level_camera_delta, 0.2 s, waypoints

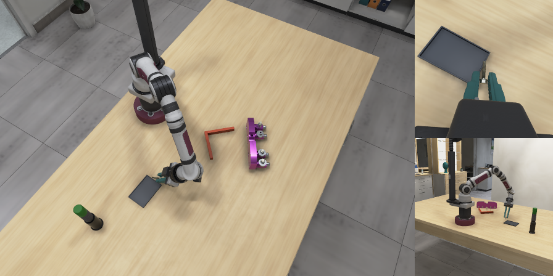R -187 1115 459, -57 79 22, 21 -12 97, 13. Camera 1158, 0 87 50, 100 0 0

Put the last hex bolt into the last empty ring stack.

R524495512515471498487
